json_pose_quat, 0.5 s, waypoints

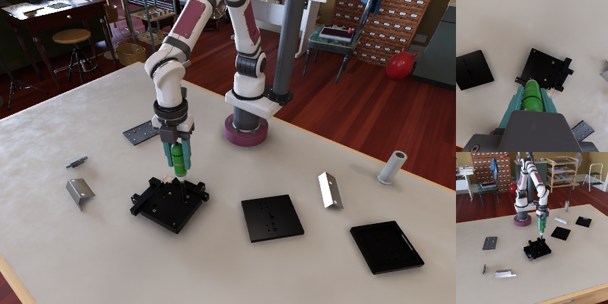R 399 59 189, 1 0 -100, 42 -91 1, 31. Camera 693 424 652, -59 -43 -68, -60 80 1
{"arm": {"position": [0.399, 0.059, 0.189], "rotation": [0.003, 0.976, 0.217, 0.004], "gripper": 0.031}}

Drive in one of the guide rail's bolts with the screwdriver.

{"arm": {"position": [0.399, 0.059, 0.184], "rotation": [0.003, 0.975, 0.224, 0.002], "gripper": 0.000}}
